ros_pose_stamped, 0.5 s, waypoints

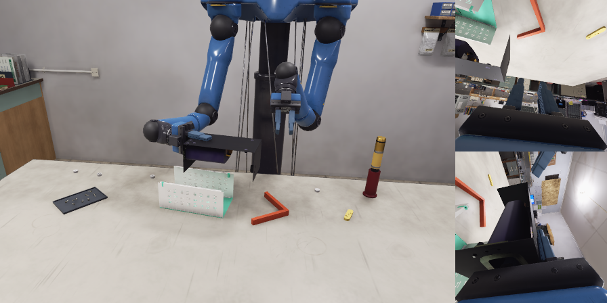R 593 -204 219, 44 90 1, -5 1 100, 27. L 541 36 262, 76 -1 -65, 1 100 0, 30. Base. Camera 1552 -33 609, -91 -10 -39, -11 99 1
right_pose: {position: {x: 0.5928, y: -0.2038, z: 0.2195}, orientation: {x: 0.143, y: 0.687, z: 0.690, w: 0.176}}
right_gripper: {position: 0.0268}
left_pose: {position: {x: 0.5414, y: 0.0356, z: 0.2622}, orientation: {x: 0.007, y: 0.909, z: -0.001, w: 0.416}}
left_gripper: {position: 0.0303}
base: {forward: 0.0000, left: 0.0000, turn_left: 0.000}

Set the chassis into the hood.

right_pose: {position: {x: 0.5925, y: -0.2028, z: 0.2210}, orientation: {x: 0.143, y: 0.686, z: 0.691, w: 0.177}}
right_gripper: {position: 0.0003}
left_pose: {position: {x: 0.5410, y: 0.0366, z: 0.2624}, orientation: {x: 0.007, y: 0.909, z: -0.002, w: 0.416}}
base: {forward: -0.0094, left: -0.0728, turn_left: 0.000}
